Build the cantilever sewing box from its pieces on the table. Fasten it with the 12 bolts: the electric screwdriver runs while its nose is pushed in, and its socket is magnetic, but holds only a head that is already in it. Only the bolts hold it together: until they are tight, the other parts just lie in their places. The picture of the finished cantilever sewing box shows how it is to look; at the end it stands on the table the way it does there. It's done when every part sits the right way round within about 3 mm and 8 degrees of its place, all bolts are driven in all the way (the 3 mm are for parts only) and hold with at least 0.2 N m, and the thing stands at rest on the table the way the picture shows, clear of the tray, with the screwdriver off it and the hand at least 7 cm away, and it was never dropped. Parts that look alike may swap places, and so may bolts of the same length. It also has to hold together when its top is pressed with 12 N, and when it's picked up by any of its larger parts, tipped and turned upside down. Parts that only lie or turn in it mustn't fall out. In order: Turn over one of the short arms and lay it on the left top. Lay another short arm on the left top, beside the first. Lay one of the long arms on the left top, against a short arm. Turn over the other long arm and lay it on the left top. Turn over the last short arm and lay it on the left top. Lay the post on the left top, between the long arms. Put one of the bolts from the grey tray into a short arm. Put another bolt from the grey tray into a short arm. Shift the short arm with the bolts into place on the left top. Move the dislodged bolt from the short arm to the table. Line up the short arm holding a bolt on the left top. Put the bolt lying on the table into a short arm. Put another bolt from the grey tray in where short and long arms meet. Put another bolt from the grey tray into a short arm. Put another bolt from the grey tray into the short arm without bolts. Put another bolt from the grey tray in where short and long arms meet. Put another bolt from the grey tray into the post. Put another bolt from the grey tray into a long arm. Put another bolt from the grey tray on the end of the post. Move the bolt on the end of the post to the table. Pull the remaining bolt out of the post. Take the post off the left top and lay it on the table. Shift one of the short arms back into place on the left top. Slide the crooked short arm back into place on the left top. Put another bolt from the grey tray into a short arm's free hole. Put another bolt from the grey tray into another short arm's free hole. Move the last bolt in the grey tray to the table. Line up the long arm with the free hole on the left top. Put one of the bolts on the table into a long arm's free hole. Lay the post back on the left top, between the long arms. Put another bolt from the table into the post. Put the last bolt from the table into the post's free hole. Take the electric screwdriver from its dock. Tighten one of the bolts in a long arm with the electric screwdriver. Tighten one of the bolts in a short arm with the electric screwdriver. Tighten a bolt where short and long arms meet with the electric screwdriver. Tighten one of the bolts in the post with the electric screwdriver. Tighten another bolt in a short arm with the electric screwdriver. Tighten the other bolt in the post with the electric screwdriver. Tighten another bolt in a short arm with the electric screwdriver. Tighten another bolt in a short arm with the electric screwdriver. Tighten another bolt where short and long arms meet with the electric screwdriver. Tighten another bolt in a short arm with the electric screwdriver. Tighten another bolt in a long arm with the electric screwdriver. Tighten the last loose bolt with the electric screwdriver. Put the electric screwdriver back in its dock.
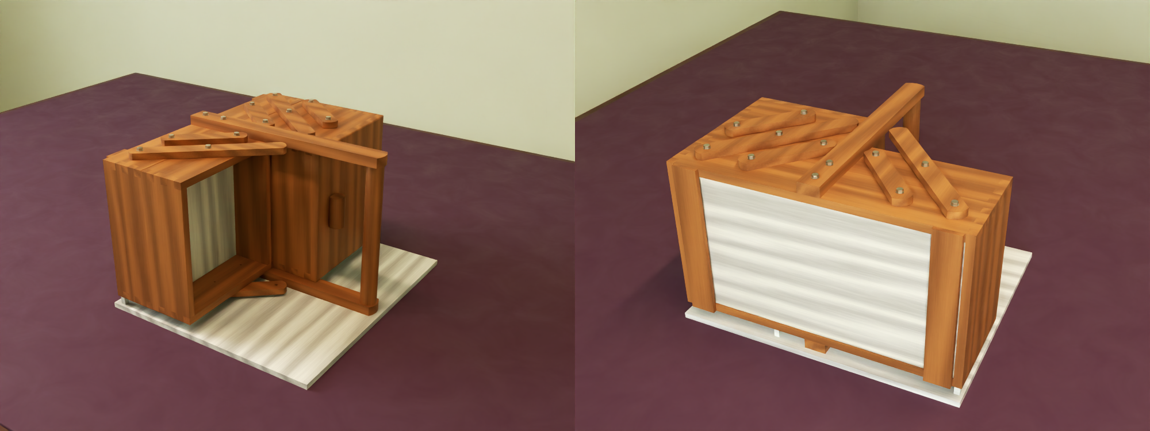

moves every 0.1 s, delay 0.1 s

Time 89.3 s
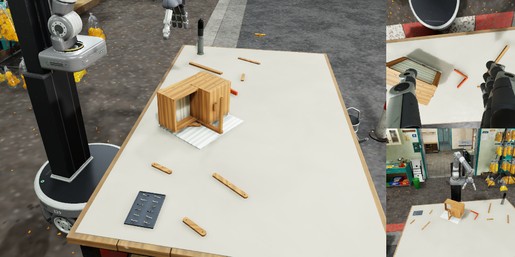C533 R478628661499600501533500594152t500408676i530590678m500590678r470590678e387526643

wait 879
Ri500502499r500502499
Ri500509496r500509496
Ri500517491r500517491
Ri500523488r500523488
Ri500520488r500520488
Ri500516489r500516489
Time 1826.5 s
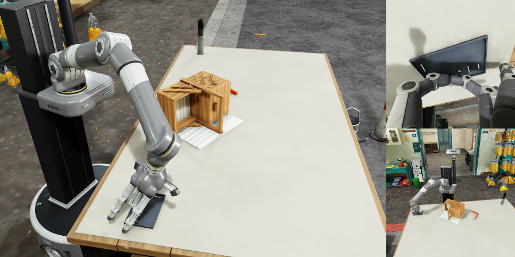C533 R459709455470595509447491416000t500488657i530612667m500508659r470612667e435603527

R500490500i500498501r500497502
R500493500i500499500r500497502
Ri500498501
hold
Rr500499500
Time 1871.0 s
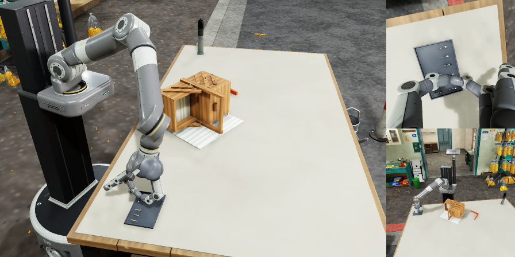C533 R457704456479597488413487547000t500487658i530614666m500508660r470608670e448597551

R504488516500496499500r500506495
R506483524500493498500i500501499
R508480533501491497500r500506495
R509479539501489496500i500503498
R510478542501488495500
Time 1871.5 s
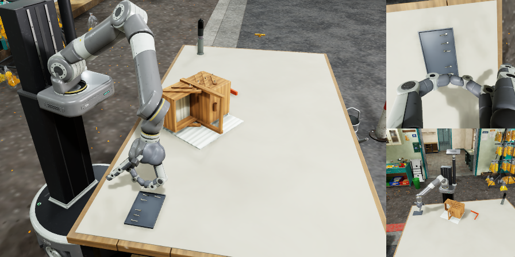C533 R460697467484598486408490537000t500487658i530614666m500508660r470611668e444586561

R511477544501488494500
R511477543501488494500i500502498
R510477543502488494500
R510478544503488494500i500500499
R511478544503488495500i500497502
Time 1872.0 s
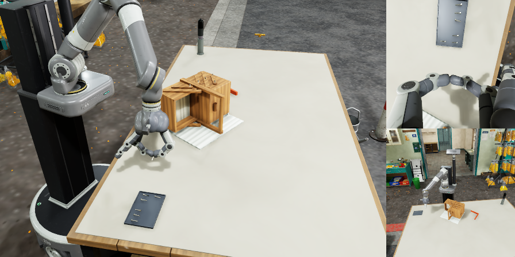C533 R466684491499599485401501514000t500487658i530617664m500508660r470611668e429566578

R512478544502488495500i500496503
R512478544503488494500r500507495
R511478543504488494500
R511479543504488495500
R511479543504488495500
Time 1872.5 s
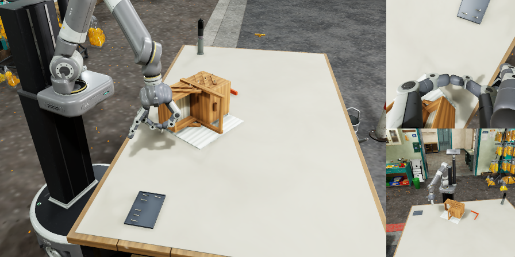C533 R473672515514599491401513491000t500487658i530613666m500508660r470615666e408553586

R510479542504488495500
R510478542504488495500
R511477544505488495500
R511478544505488495500
R511479543505488495500
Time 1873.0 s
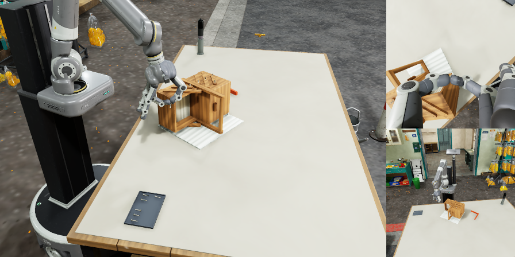C533 R480660540525597501408524469000t500487658i530613666m500508660r470617664e389548586

R510479543505488495500
R510480545505488496500
R510484544505488496500
R509492539505489496500
R507504531504492497500
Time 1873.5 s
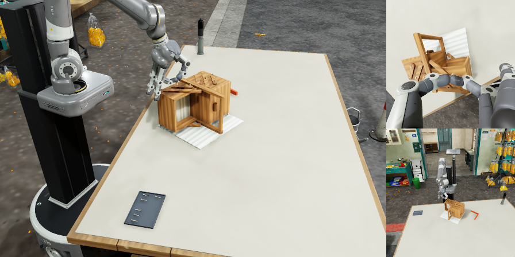C533 R486649565531594516420535451000t500487658i530613666m500508660r470617664e379546584

R505514522503494498500
R504522512
R502523505501499499500
R500519502
R500512500
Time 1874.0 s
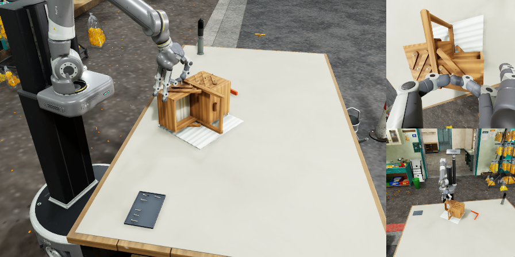C533 R489657575532592523426539445000t500487658i530613666m500508660r470617664e384547586

R500506500
R500502500
hold
hold
hold
hold
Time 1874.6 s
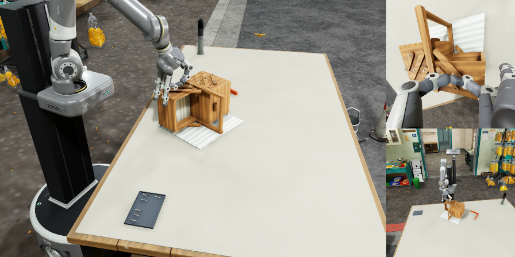C533 R489660576533592523426540446000t500487658i530613666m500508660r470617664e386547587

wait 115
R500501500
R500504499
R500506499
R500503499500499500500
hold
R500500500
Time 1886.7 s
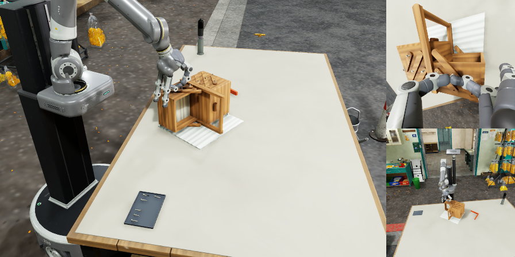C533 R489662575532592523427540445000t500487658i530613666m500508660r470617664e387547587

hold
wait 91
R500502500
R500503500e499504500
R500502500
hold
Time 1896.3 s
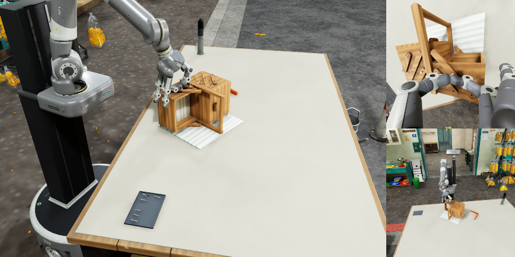C533 R489663575532592523427540445000t500487658i530613666m500508660r470617664e387548588

hold
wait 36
R500501500
R500503500
R500504500e499504500
hold
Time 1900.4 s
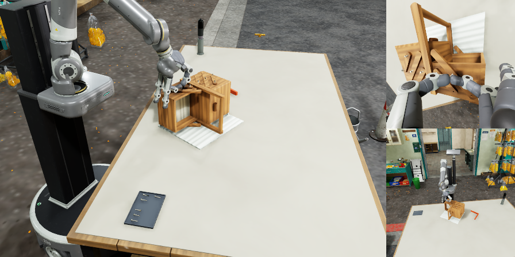C533 R489663575532592523427540445000t500487658i530613666m500508660r470617664e387548588

hold
R500500500
hold
hold
hold
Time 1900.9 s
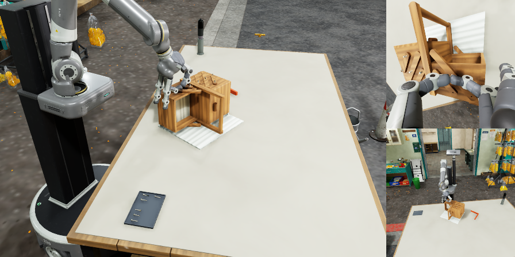C533 R489664575532592523427540445000t500487658i530613666m500508660r470617664e387549587

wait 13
Rt500501499
Rm500499500
Rt500499500m500501500r500501500
Rt500498500m500502500
Rt500497500m500503500
Rt500498500i500504497m500504500r500503498
Ri500507494r500505496
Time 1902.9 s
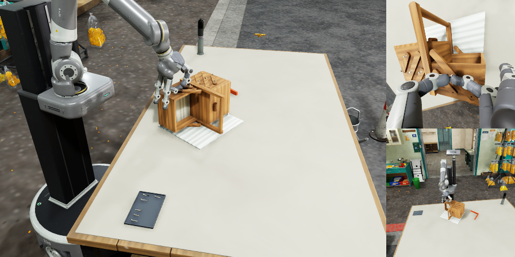C533 R489664575532592523427540445000t500486658i530613666m500510660r470617663e387549587

Ri500509493r500505495
Ri500508494r500504496
Ri500505496r500503497
Ri500502498r500503498
Ri500501499
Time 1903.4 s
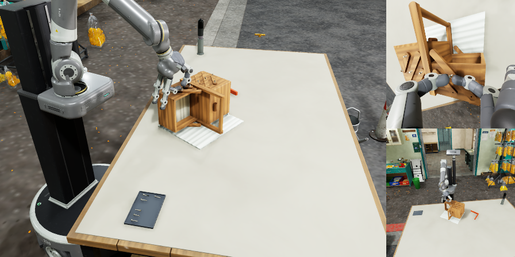C533 R489664575532592523427540445004t500485658i530623658m500512660r470623658e387549587

hold
hold
hold
hold
hold
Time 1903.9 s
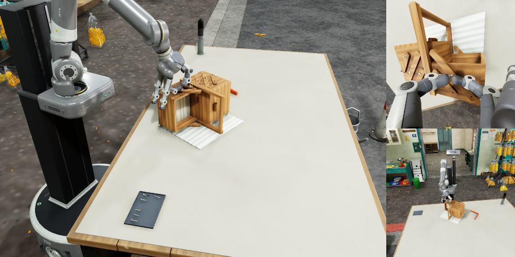C533 R489664575532592523427540445004t500485658i530625657m500513660r470625657e387549587

hold
hold
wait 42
Rt500499500m500501500
R499499500
R499498500
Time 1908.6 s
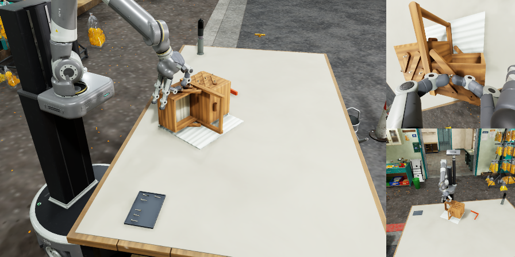C533 R489664575532592523427540445004t500485658i530624657m500513660r470625657e387549587

R499496499t500499500m500501500
R499494499
R499492499
R499491500
R500493500
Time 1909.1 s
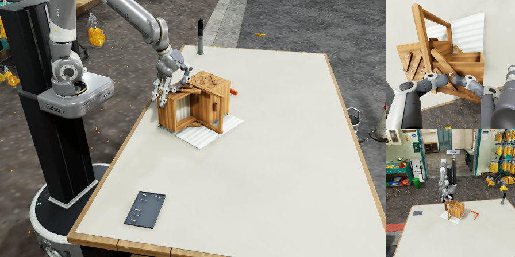C533 R489661575533592523427540445007t500484658i530624657m500514660r470625657e385549587

hold
hold
hold
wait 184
R499499500
R499495500
